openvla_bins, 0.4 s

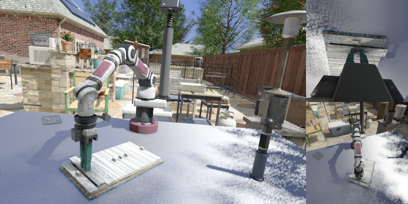R -225 210 633, -8 97 21, -73 -20 65, 17. Camera 396, 7 -97 -21

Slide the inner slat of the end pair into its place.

131 129 124 128 128 128 0
